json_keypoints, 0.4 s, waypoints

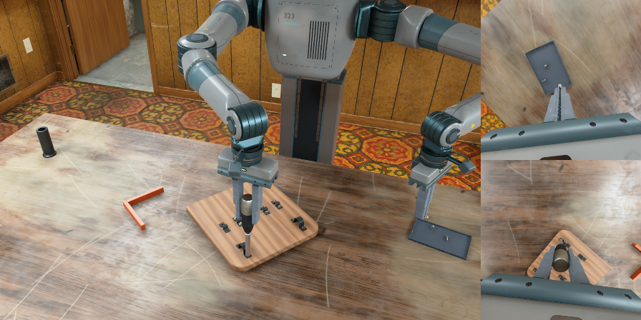R 756 13 162, 0 0 -100, -13 -99 0, 31. L 508 422 75, 1 4 -100, 88 -47 -1, 3. Base. Camera 1486 259 857, -77 -28 -57, -33 94 -1
{"right": {"points": [755.9, 12.9, 282.4, 759.0, 38.2, 162.4, 752.5, -12.7, 162.5]}, "left": {"points": [506.8, 417.4, 195.0, 518.4, 417.0, 75.1, 498.3, 427.6, 75.2]}, "base": [0.0, 0.0, 0.000]}

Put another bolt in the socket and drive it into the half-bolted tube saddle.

{"right": {"points": [756.0, 12.8, 278.1, 758.3, 33.3, 158.1, 752.9, -8.3, 158.2]}, "left": {"points": [526.9, 355.1, 194.4, 532.6, 380.1, 76.7, 512.4, 377.4, 76.9]}}
